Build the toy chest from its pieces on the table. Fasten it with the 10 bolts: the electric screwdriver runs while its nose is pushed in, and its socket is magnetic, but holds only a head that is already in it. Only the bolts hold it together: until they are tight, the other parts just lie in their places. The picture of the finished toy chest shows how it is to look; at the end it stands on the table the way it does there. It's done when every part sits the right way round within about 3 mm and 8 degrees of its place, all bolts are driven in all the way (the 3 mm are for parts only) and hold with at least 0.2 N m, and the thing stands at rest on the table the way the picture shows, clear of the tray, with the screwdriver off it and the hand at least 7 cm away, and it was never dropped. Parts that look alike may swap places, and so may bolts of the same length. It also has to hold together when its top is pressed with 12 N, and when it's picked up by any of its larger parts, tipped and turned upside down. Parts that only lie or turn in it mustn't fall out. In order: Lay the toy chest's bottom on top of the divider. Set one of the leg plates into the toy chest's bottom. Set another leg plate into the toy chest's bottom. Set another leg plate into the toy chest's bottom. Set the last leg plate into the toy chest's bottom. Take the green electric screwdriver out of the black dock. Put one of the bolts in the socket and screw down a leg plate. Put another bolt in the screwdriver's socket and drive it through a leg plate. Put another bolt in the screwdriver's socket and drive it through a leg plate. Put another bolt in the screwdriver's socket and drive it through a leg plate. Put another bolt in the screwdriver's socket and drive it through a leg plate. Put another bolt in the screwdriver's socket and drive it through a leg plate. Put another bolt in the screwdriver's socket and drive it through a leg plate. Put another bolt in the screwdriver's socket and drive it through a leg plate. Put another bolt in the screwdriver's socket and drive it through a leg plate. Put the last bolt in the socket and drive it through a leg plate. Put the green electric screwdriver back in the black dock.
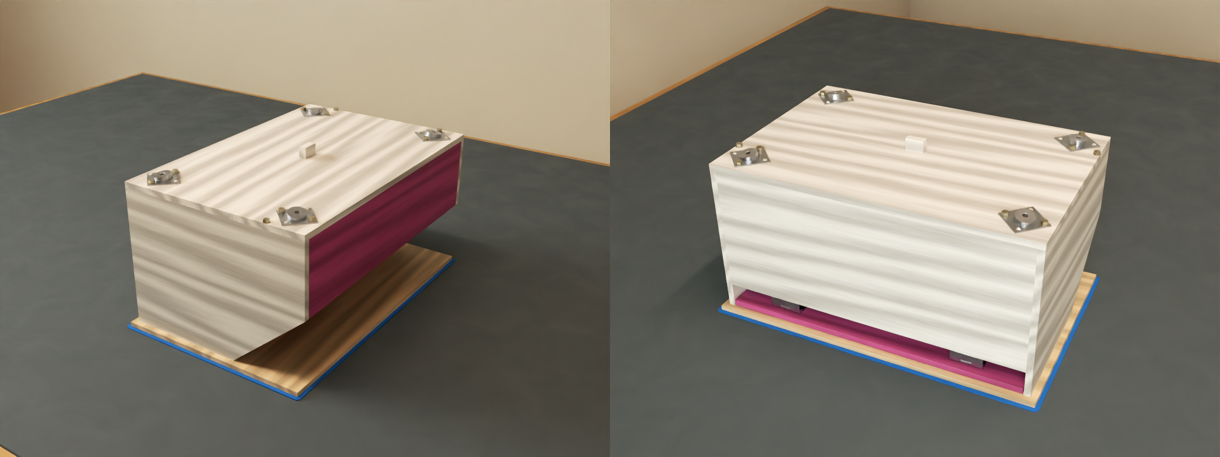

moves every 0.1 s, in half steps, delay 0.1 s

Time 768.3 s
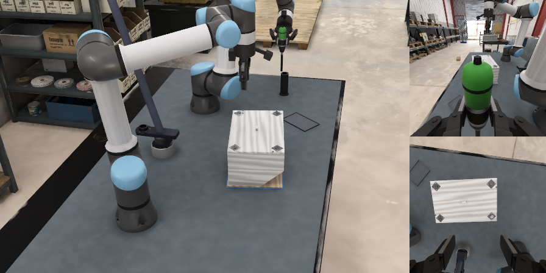C532 R525691632500600502478502403075 L582711787485534407401500516034

R471504399496526500500 L524514570496480502500
R470504397496528502504 L520518557497486499500
R470504397498528501500 L515522542497492499500
R471504399498528501503 L510520526500496500500
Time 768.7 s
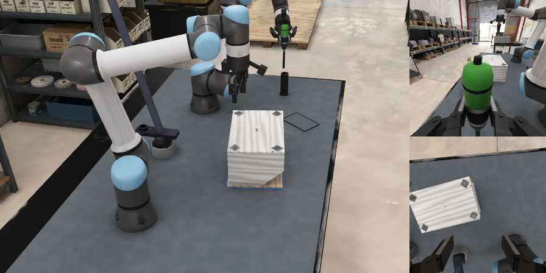C532 R518692610501600501458501409079 L587715800496531405400500505034

R471504401498528501500 L506516513
R468506398496528502500 L503510505
R467504396496528502500
R470504397498526501504
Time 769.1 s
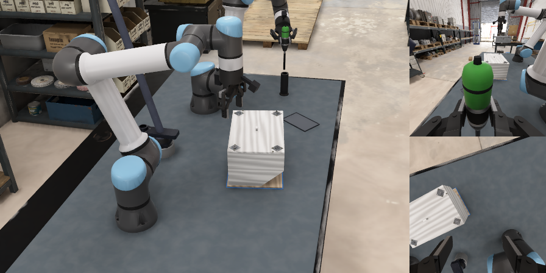C532 R512694588500600501440501420081 L587718802496532405400500504034

R471504399498524501500
R472502407496520502500
R475502417496514502500
R476502430498508501500
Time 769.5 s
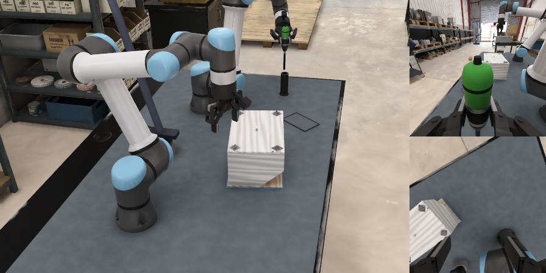C532 R505695568500600501429501430085 L587718802496532405400500504034

R484504446498504501500
R490502460
R494500474
R496500486
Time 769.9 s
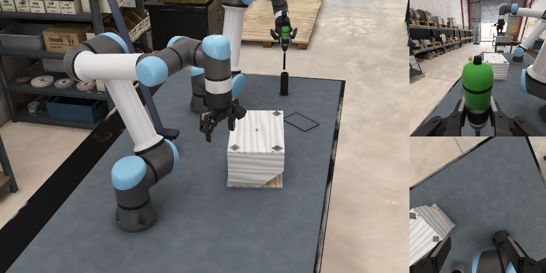C532 R503695559500600500427501431085 L587718802496532405400500504034

hold
hold
hold
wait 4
L500502500
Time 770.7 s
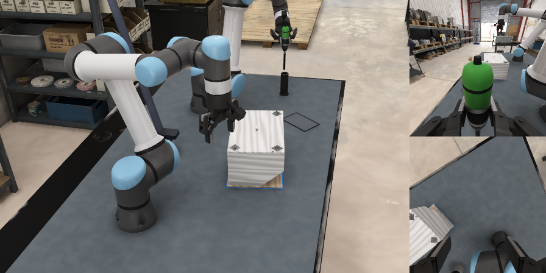C532 R502695558500600500427500431085 L587718802496532405400500504034

L501506502
L501514502
L502522499
L501528497
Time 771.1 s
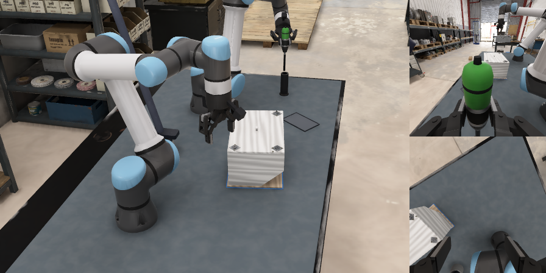C532 R502695558500600500427500431085 L588721802496532405400500504034

L499534498
L500540500
L500546500
L499550503
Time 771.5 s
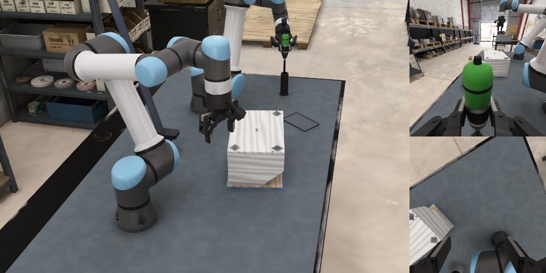C532 R502695558500600500427500431085 L588730802496531405400500504034

L499554503
L500552500
L499548498
L500542500
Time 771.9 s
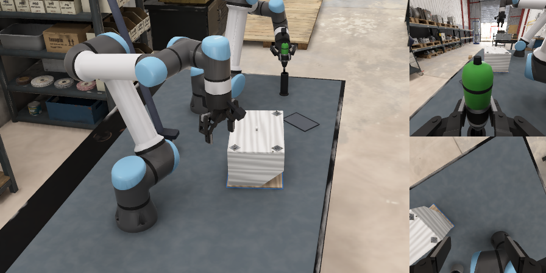C532 R502695558500600500427500431085 L587741802496531405400500504034

L500536500
L501522502
L500512500
L500506500
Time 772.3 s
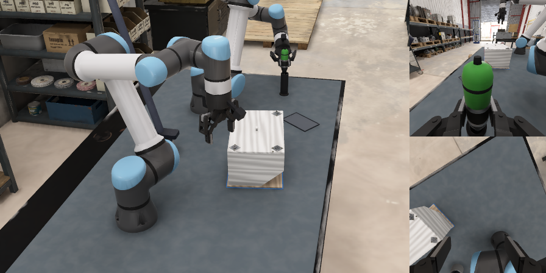C532 R502695558500600500427500431085 L587747802496532405400500504034

hold
hold
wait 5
L500502500
L500504500
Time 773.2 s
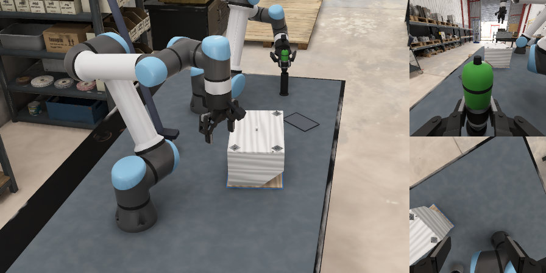C532 R502695558500600500427500431085 L587747802496532405400500504034

L500506500
L500506500
L500508500
L498508501
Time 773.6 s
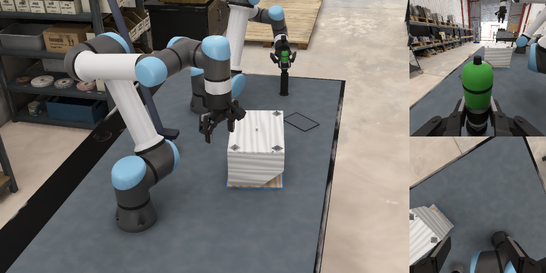C532 R502695558500600500427500431085 L588749802496532405400501504034

L500498500
hold
hold
hold
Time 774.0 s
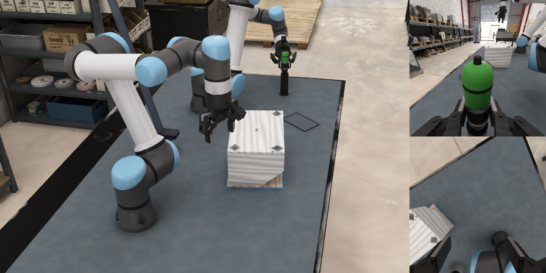C532 R502695558500600500427500431085 L588749802496532405400500504034

hold
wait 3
L500500500500500500516
hold
hold
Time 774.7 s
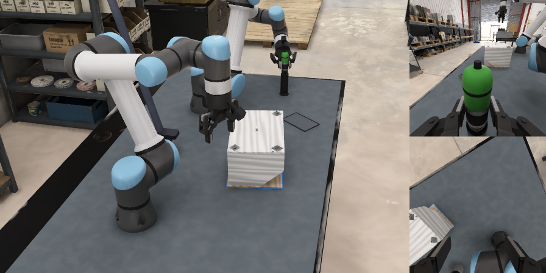C532 R502695558500600500427500431085 L588749802496532405400500504050

hold
L500500500500500500512
hold
hold
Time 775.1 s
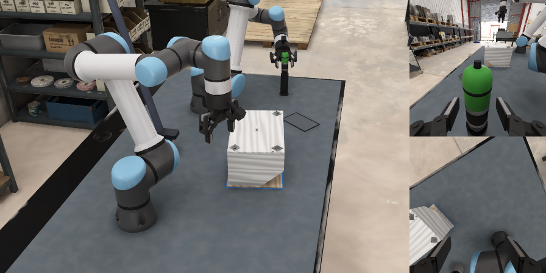C532 R502695558500600500427500431085 L588749802496532405400500504063

hold
L500498504
L500494513
L499490527500500500504
L502486541
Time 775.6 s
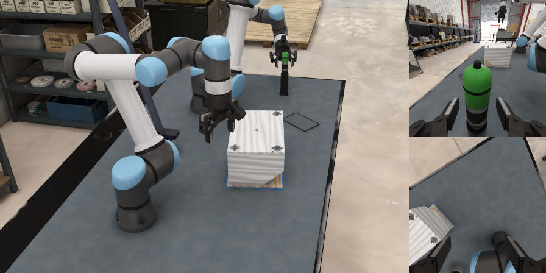C532 R502695558500600500427500431085 L588748804496532405400500504063

L503484549500500500503
L502484552
L502484547
L501484535
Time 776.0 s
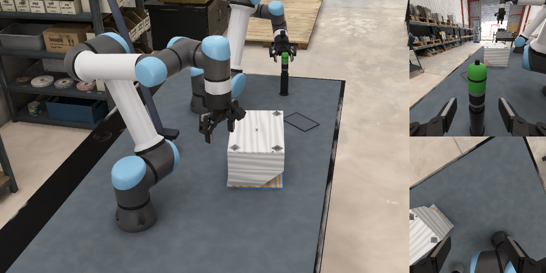C532 R502695558500600500427500431085 L588745814496532405400500504070

L502480528497500499510
L503470534
L503464540500500500505
L502462539
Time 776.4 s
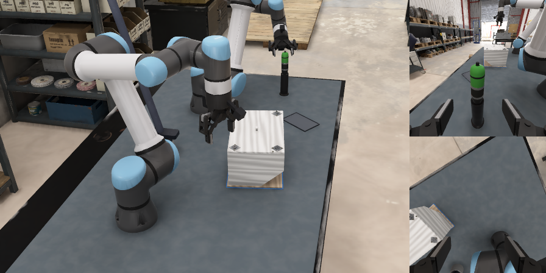C532 R502695559500600500427500431085 L589739822496532405400501504085

L504468531
L502478519
L500488509
hold
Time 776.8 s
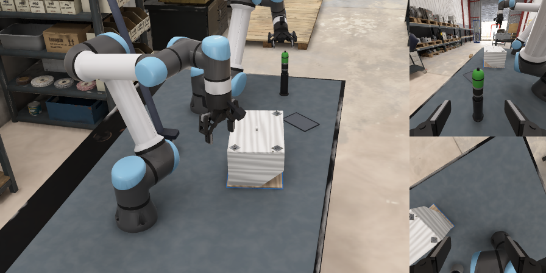C532 R502695558500600500427500431085 L589733827496532405400501504085

hold
hold
hold
hold
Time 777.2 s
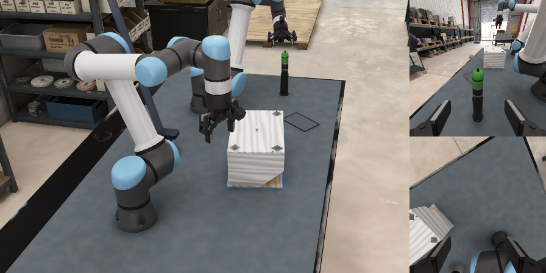C532 R502695558500600500427500431085 L589733828496532405400501504085

hold
hold
hold
hold
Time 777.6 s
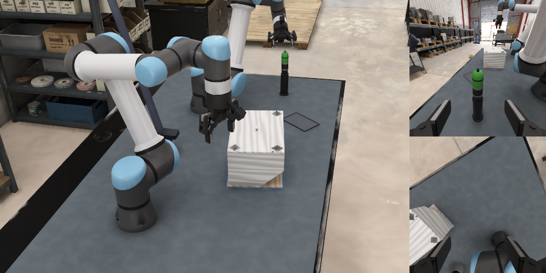C532 R502695558500600500427500431085 L589733828496532405400501504085

hold
hold
hold
hold
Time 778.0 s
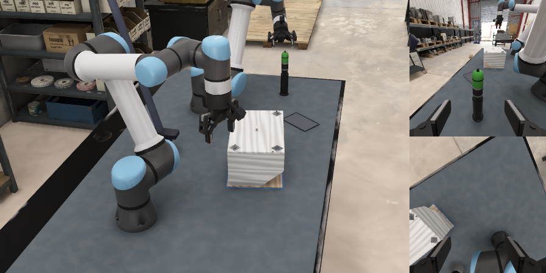C532 R502695558500600500427500431085 L589733828496532405400501504085

done
